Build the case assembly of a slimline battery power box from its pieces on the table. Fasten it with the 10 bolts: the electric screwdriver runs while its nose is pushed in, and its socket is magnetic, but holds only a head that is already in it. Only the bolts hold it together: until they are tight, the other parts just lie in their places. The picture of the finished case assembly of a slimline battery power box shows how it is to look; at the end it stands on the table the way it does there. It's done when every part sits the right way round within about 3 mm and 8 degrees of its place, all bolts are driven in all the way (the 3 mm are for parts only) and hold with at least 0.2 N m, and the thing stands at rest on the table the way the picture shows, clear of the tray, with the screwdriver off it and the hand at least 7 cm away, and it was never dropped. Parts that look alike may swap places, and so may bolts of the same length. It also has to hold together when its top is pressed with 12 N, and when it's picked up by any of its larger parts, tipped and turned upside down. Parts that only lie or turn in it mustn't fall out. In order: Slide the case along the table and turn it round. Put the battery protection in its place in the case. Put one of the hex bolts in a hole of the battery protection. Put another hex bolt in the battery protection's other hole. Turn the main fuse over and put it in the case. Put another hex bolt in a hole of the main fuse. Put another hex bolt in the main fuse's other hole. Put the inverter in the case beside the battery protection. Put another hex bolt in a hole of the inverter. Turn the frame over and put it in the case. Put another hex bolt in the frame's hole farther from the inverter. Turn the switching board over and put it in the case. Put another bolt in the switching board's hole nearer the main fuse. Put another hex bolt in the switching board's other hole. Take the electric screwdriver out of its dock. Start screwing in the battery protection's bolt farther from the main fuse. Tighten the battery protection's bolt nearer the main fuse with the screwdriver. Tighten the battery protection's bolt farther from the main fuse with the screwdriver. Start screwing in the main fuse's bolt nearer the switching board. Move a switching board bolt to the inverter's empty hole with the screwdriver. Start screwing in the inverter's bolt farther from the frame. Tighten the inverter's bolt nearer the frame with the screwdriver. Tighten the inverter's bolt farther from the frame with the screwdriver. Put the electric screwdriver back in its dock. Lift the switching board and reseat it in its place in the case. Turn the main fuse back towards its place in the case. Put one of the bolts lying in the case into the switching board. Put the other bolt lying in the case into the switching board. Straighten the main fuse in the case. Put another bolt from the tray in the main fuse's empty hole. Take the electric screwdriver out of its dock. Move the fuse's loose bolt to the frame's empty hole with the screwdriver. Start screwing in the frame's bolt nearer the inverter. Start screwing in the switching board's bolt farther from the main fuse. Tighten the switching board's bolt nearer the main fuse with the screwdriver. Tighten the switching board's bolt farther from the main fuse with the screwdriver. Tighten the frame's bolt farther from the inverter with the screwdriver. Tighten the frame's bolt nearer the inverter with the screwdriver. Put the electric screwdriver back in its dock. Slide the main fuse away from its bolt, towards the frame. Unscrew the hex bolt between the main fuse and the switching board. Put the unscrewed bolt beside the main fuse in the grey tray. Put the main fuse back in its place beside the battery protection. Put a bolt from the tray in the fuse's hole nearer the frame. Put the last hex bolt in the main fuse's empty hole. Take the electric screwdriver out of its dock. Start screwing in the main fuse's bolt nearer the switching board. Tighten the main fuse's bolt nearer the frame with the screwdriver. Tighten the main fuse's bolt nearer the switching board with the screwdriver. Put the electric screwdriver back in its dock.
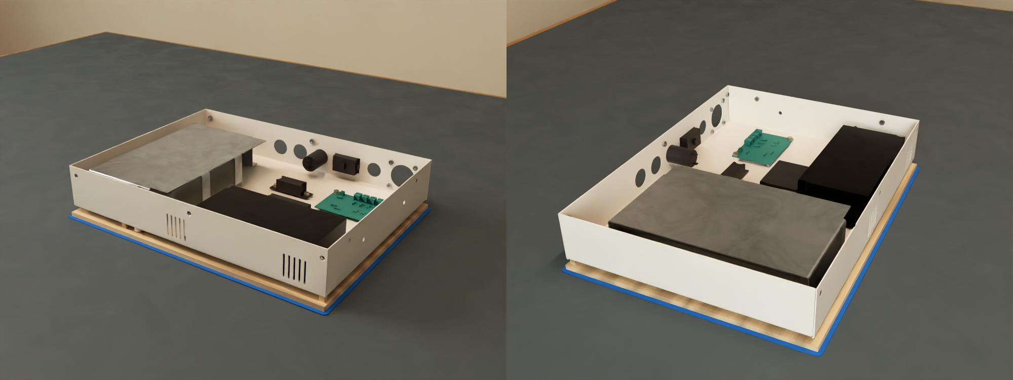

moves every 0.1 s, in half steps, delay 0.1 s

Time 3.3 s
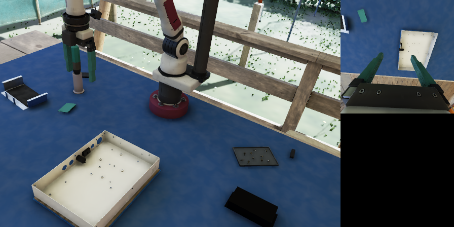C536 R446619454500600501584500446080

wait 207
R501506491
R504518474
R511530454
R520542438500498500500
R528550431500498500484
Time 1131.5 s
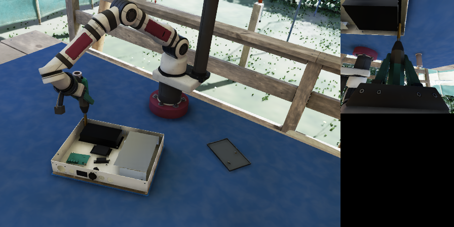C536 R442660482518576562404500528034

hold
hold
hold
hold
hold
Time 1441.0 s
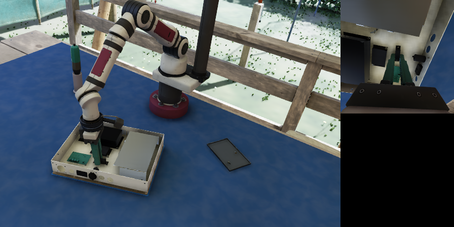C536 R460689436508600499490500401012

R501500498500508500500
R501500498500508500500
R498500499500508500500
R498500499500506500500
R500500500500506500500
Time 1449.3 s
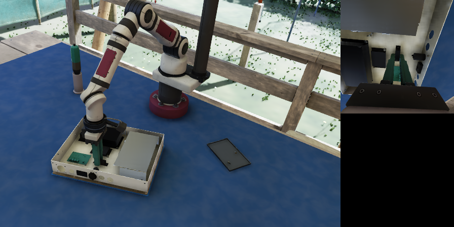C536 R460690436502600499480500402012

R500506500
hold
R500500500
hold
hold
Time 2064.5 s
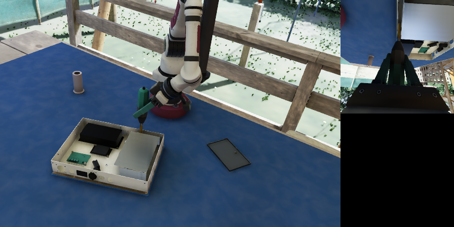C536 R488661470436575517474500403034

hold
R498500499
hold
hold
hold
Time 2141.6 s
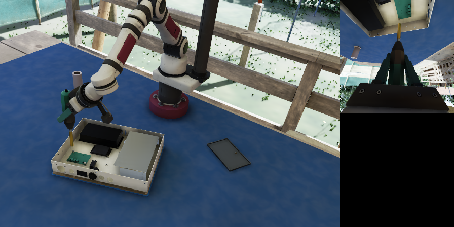C536 R433654448443575534449500414034

R503520502
R502524501
R502520501
R499510502
R500502500
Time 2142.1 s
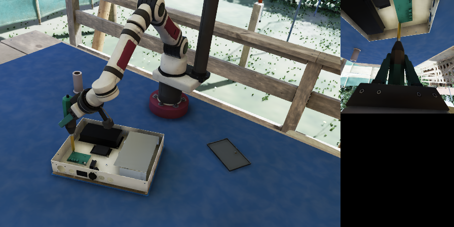C536 R433659448443575534449500414034

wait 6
R500498500
R500500500
R500502500
R500502500
R500502500
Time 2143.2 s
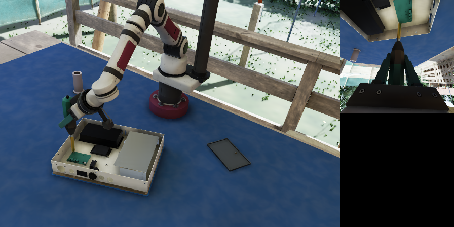C536 R433660448443575534449500414034

R500502500
R500504500
R500506500
R498506499
hold
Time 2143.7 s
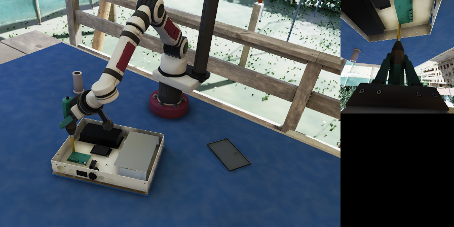C536 R433661448443575534449501414034

R500502500
R501498498499500502500
hold
R500502500
hold
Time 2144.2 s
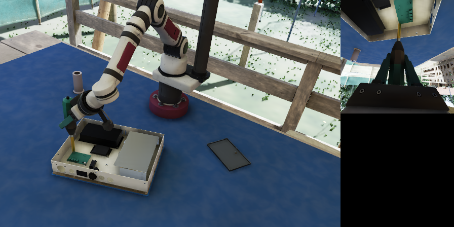C536 R433660448443575535449501414034

hold
hold
hold
hold
hold
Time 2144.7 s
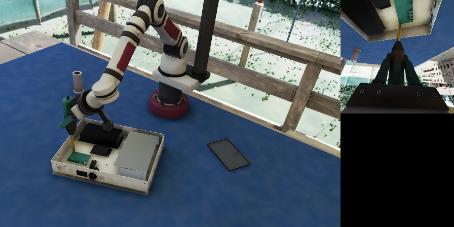C536 R433660448443575534449501414034

hold
hold
hold
hold
hold
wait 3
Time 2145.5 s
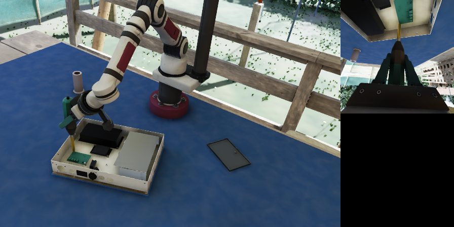C536 R433660448443575534449501414034

hold
hold
hold
hold
hold
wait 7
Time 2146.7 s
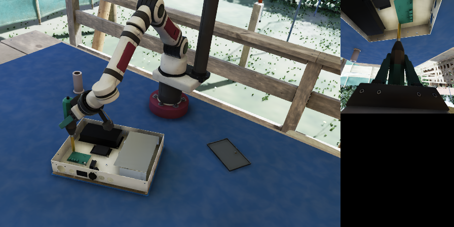C536 R433660448443575534449501414034

hold
hold
hold
hold
hold
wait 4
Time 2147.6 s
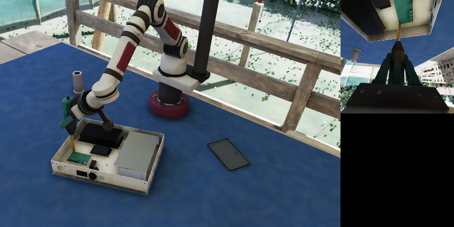C536 R433660448443575534449501414034

hold
hold
hold
hold
hold
hold
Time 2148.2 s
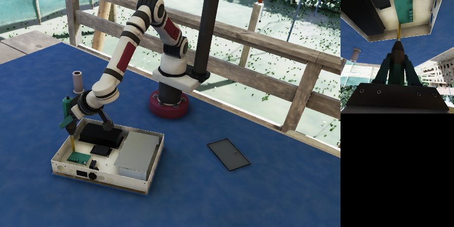C536 R433660448443575534449501414034

hold
hold
hold
hold
hold
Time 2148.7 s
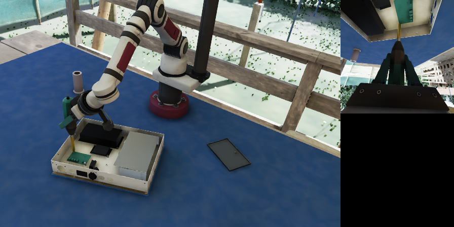C536 R433660448443575534449501414034

hold
hold
hold
hold
hold
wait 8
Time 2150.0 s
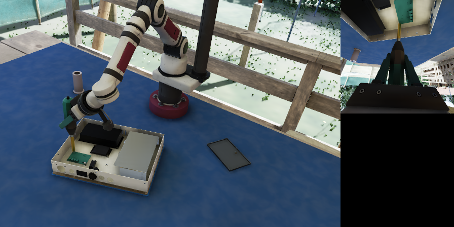C536 R433660448443575534449501414034

hold
hold
hold
hold
hold
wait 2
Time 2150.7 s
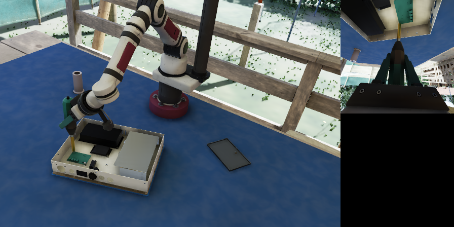C536 R433660448443575534449501414034

hold
hold
hold
hold
hold
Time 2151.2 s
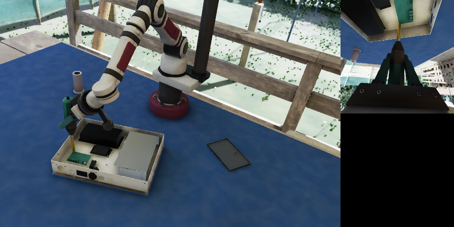C536 R433660448443575534449501414034

hold
hold
hold
hold
hold
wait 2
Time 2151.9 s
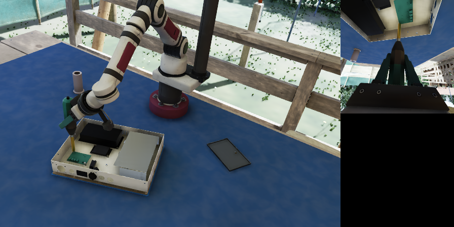C536 R433660448443575534449501414034

hold
hold
hold
hold
hold
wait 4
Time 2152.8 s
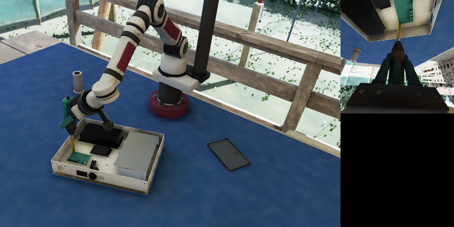C536 R433660448443575534449501414034

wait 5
R498500499
hold
R498500499
hold
hold
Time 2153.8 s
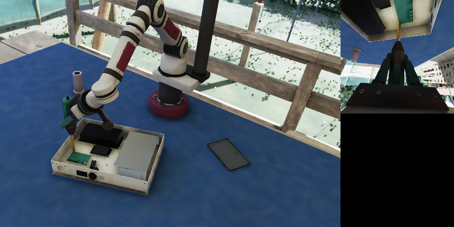C536 R433660448443575534449501414034

hold
hold
hold
hold
hold
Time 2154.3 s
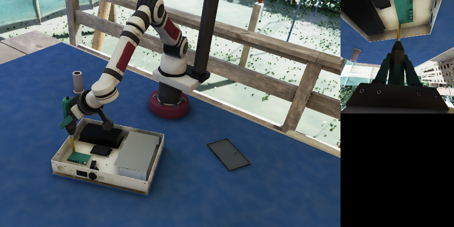C536 R433660448443575534449501414034

hold
hold
hold
R500500497
hold
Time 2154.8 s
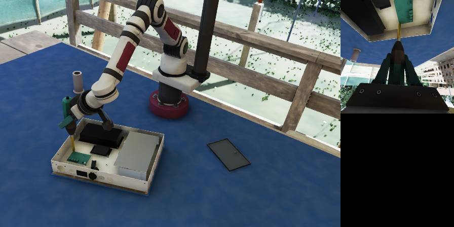C536 R433660448443575534449501414034

hold
hold
hold
hold
hold
hold
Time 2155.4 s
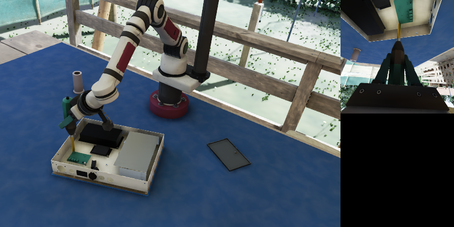C536 R433660448443575535449501414034

hold
hold
hold
hold
hold
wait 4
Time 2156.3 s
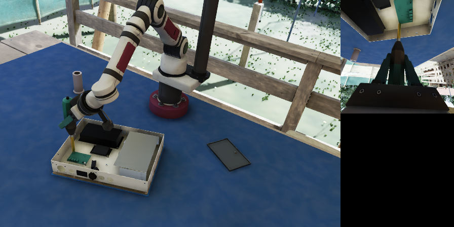C536 R433660448443575535449501414034

hold
hold
hold
hold
hold
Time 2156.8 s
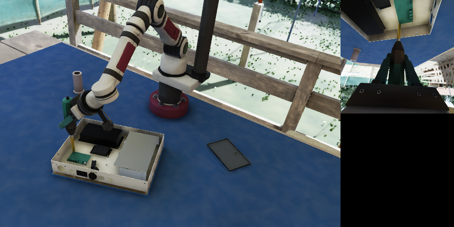C536 R433660448443575535449501414034

hold
hold
hold
hold
hold
hold
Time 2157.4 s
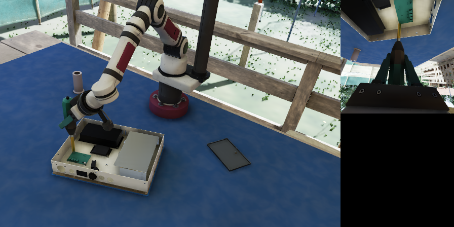C536 R433660448443575535449501414034

hold
hold
hold
hold
hold
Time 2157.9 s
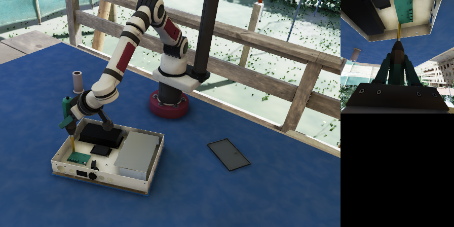C536 R433660448443575535449501414034

hold
hold
hold
hold
hold
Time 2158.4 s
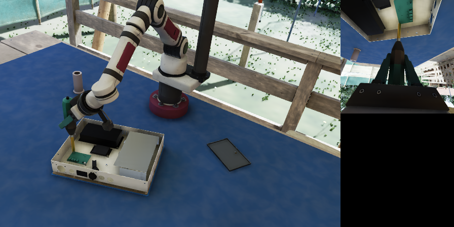C536 R433660448443575535449501414034

hold
hold
hold
hold
hold
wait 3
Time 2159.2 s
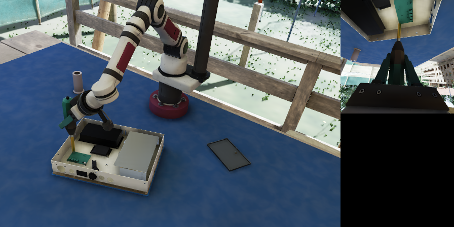C536 R433660448443575535449501414034

hold
hold
hold
hold
hold
hold
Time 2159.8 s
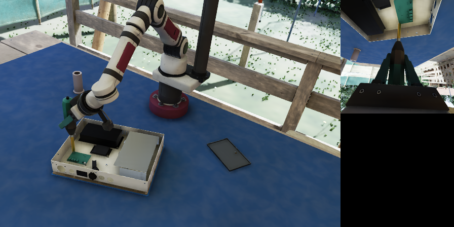C536 R433660448443575535449501414034

hold
hold
hold
hold
hold
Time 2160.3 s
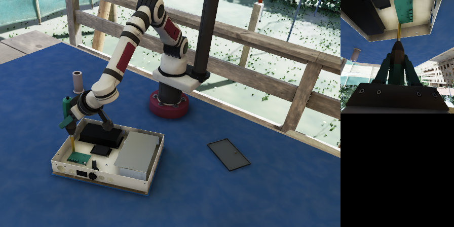C536 R433660448443575535449501414034

hold
hold
hold
hold
hold
hold
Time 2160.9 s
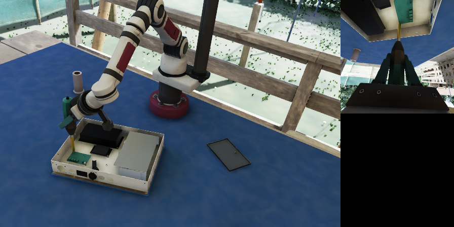C536 R433660448443575535449501414034

hold
hold
hold
hold
hold
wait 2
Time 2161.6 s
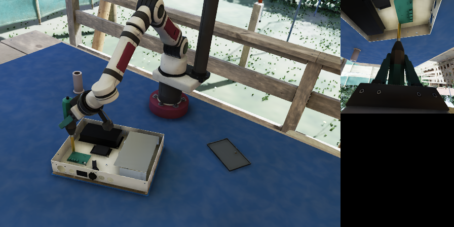C536 R433660448443575535449501414034

hold
hold
hold
hold
hold
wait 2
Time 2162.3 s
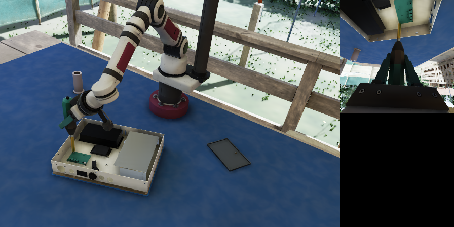C536 R433660448443575535449501414034

hold
hold
hold
hold
hold
hold
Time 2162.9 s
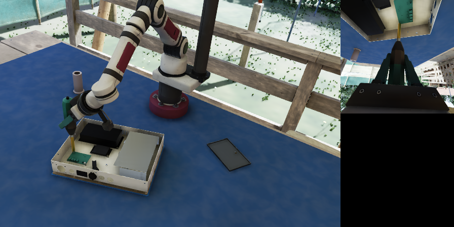C536 R433660448443575535449501414034

hold
hold
hold
hold
hold
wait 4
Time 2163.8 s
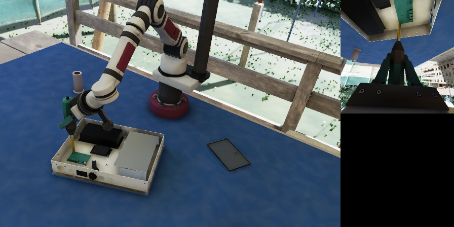C536 R433660448443575535449501414034

hold
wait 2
R500500500
R499502502
R500502503
hold
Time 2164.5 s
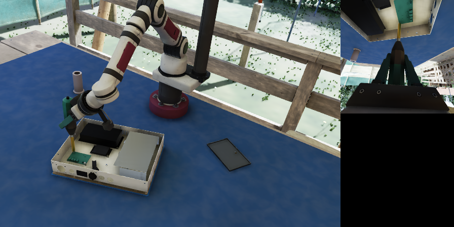C536 R433660448443575534449501414034

hold
hold
hold
hold
hold
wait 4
